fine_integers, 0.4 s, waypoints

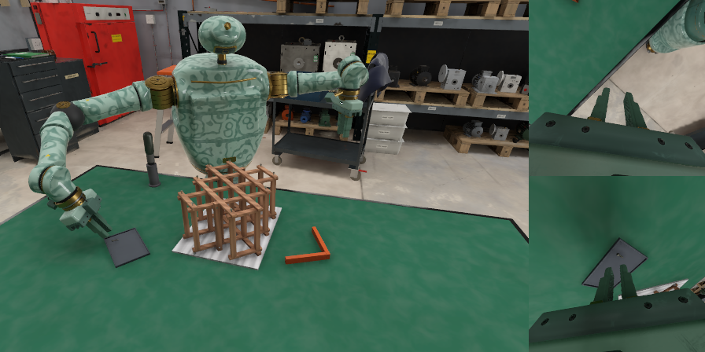R 473 -470 56, 1 43 -90, -91 38 17, 13. L 465 336 267, 0 0 -100, -100 5 0, 26. Base. Camera 1312 -309 628, -82 33 -47, 37 93 2
47296,-46957,5557,-15407,23942,5315,1318,46485,33555,26654,-21673,22692,-7,2634,0,0,0

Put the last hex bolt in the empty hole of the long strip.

46279,-48797,5302,-18071,19207,6100,1318,46471,33545,26663,-21672,22692,-4,2634,0,0,0
